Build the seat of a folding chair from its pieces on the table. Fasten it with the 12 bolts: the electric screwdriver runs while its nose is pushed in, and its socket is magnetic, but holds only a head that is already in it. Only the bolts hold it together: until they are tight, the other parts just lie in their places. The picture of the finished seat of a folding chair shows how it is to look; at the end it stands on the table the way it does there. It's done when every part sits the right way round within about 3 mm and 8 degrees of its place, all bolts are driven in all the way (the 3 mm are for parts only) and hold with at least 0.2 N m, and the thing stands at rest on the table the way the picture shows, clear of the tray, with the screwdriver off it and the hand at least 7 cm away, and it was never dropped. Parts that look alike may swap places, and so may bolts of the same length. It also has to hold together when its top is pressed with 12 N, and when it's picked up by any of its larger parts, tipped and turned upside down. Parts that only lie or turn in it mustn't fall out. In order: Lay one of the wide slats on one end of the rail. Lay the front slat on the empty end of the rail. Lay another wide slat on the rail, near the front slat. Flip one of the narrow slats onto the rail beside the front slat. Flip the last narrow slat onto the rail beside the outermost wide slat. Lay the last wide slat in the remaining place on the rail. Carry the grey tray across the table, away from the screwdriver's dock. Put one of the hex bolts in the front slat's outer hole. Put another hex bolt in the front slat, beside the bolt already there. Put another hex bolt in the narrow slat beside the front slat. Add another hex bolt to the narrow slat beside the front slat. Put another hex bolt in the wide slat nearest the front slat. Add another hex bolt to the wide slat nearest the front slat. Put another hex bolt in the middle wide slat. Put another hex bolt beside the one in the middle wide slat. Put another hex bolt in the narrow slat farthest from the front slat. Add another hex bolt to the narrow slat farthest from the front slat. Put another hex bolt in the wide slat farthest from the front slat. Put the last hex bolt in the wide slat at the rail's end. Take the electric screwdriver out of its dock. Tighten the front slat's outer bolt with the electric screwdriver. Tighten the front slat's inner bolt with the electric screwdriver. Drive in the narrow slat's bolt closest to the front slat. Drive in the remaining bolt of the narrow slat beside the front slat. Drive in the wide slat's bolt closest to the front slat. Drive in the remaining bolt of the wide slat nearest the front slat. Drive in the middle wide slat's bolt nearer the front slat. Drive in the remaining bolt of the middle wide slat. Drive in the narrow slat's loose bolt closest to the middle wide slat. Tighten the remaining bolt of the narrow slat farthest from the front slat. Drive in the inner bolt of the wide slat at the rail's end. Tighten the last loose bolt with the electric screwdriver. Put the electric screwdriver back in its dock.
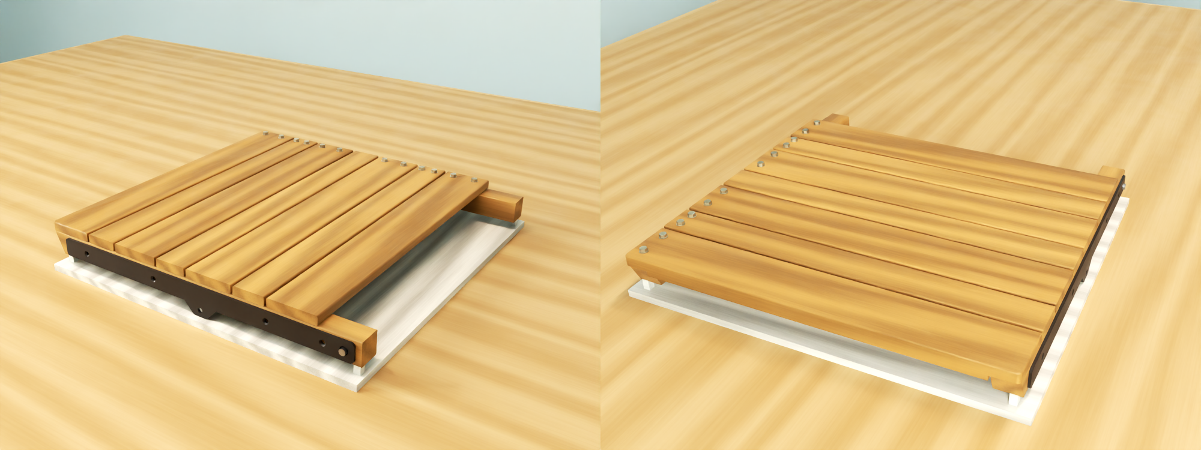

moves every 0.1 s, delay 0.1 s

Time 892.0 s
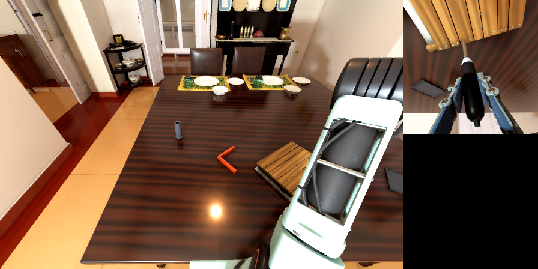C541 R660617382541587526447500585029e569526310

R500514500
hold
hold
hold
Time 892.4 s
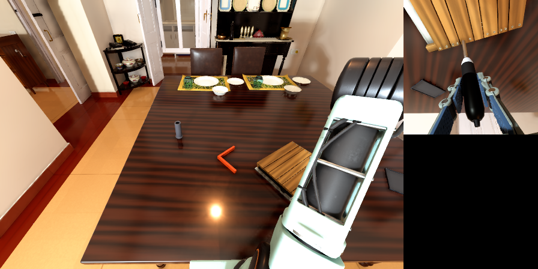C541 R660618382541587526447500585029e569526310

hold
hold
hold
hold
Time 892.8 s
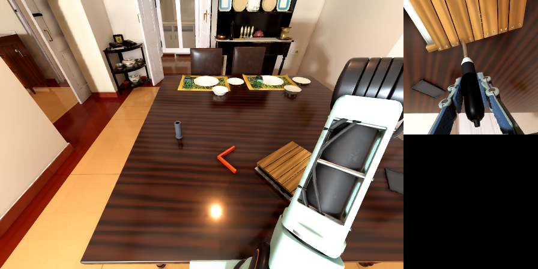C541 R660618382542587526447500585029e569526310

hold
R500514500
hold
hold
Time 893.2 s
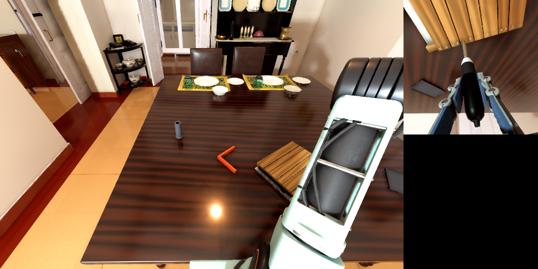C541 R660618382542587526447500585029e569526310

hold
hold
hold
hold
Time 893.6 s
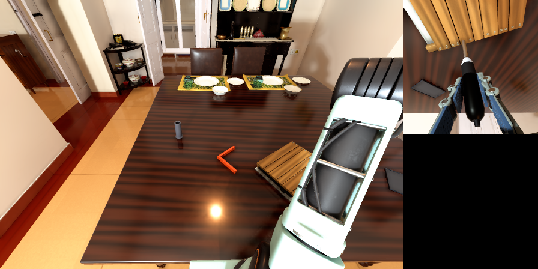C541 R660618382542587526447500585029e569526310

hold
R500514500
hold
hold
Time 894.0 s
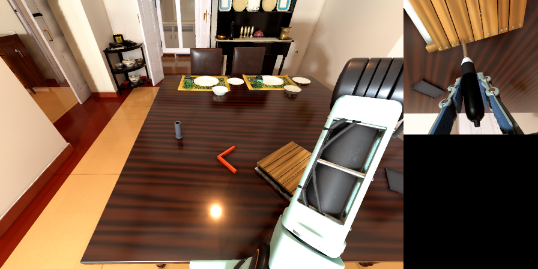C541 R660618382542587526447500585029e569526310

hold
hold
hold
hold
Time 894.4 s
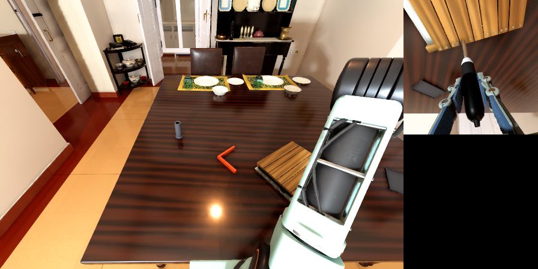C541 R660618382542587526447500585029e569526310

R500514500
hold
hold
hold
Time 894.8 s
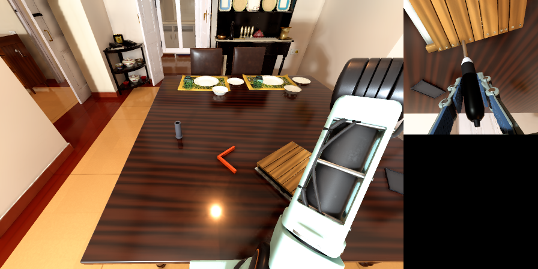C541 R660618382542587526447500585029e569526310

R500514500
hold
hold
hold
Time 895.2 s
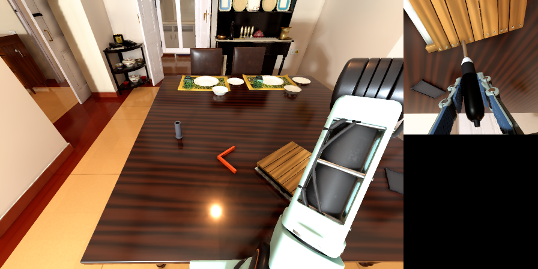C541 R660618382542587526447500585029e569526310

hold
R500514500
hold
hold
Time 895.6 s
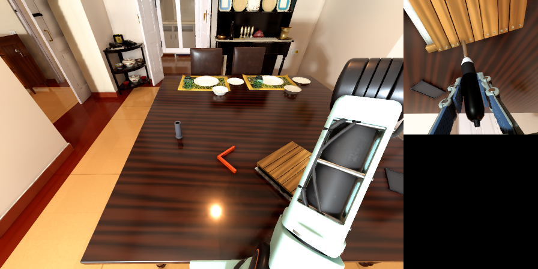C541 R660619382542587526446500584029e569526310

hold
hold
hold
hold
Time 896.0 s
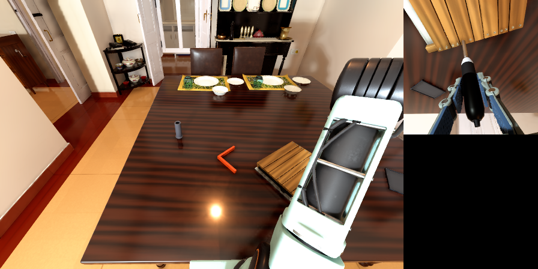C541 R660619382542587526447500585029e569526310

hold
hold
hold
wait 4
R500508500
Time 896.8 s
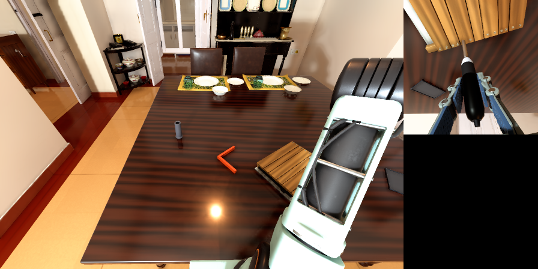C541 R660619382542587526447500585029e569526310

R500501500
R500494499
R500490499
R503489495
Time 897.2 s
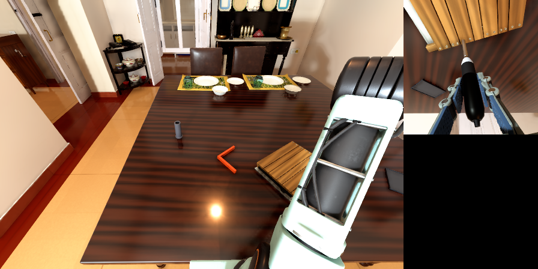C541 R660617382541587526447500585029e568526309

R505492491
R506499490
R505502492
R503501495
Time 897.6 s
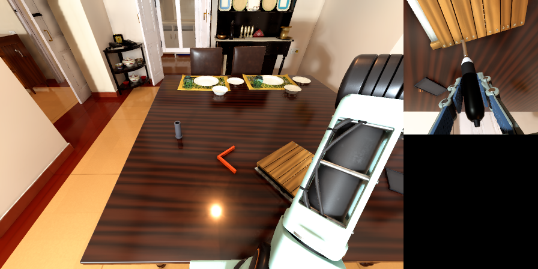C541 R662615379541587526447500585029e569524307

hold
R500500499
hold
hold
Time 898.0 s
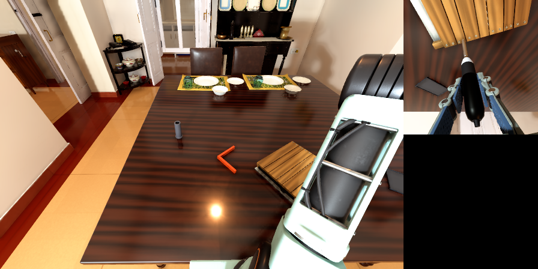C541 R663615378541587526447500585029e569524307

hold
hold
hold
hold
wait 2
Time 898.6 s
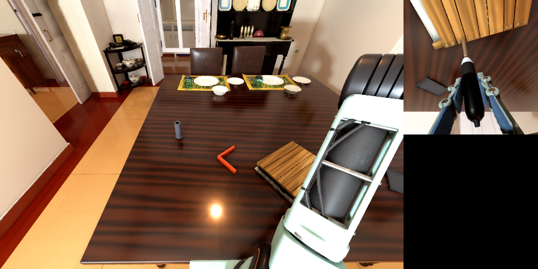C541 R663615378541587526447500585029e569524307

hold
hold
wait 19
R500500500
R500502500
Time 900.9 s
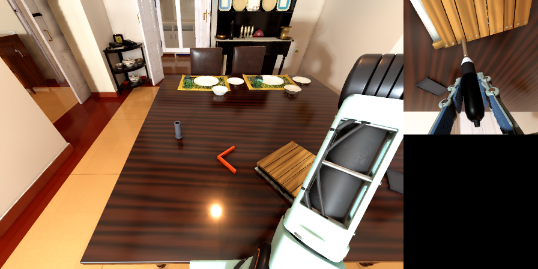C541 R663615378541587526447500585029e569524307

R500505500
R500509500
R500511500
R500509500
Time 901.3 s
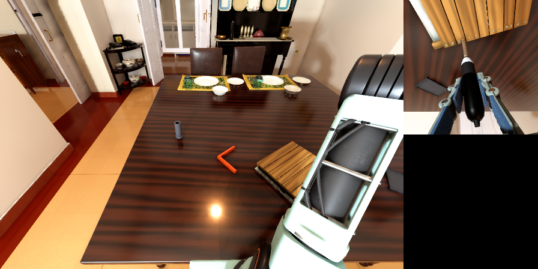C541 R663617378542587526447500585029e570525307

R500508499
R500509499
R500510500
R500511500
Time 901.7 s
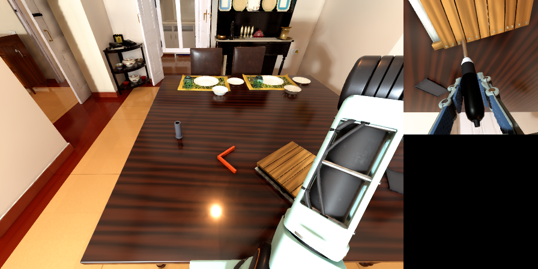C541 R663617378541587526447500585029e570525308

hold
R500512500
hold
R500512500
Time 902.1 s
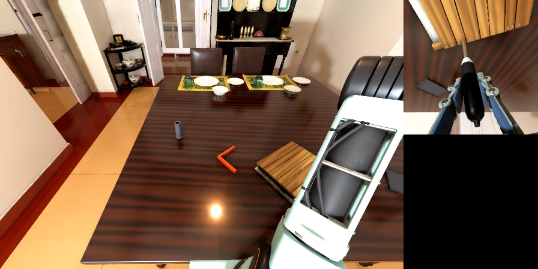C541 R663617378542587526447500585029e571525308

hold
R500512500
R500513500
hold
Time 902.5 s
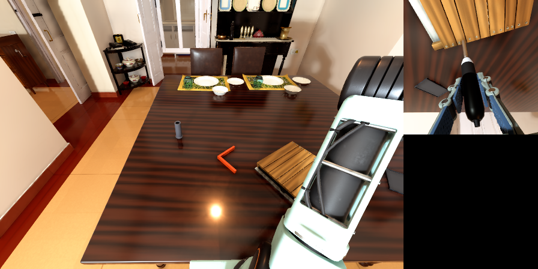C541 R663617378542587526447500585029e571525308

hold
hold
hold
hold
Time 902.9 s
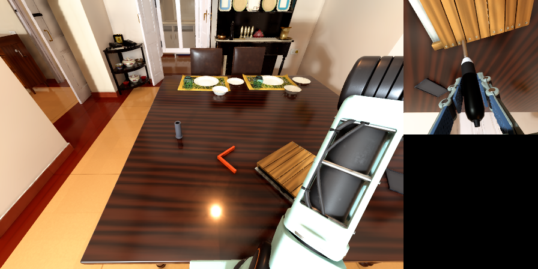C541 R663618378542587526447500585029e571525308

hold
hold
hold
hold
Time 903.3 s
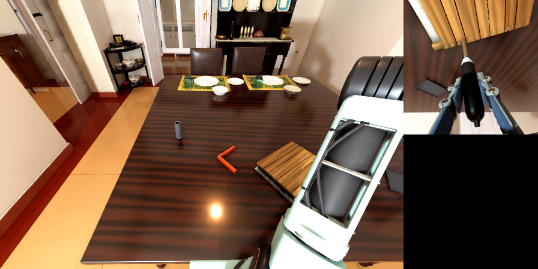C541 R663618378542587526447500585029e571525308

R500513500
hold
hold
hold
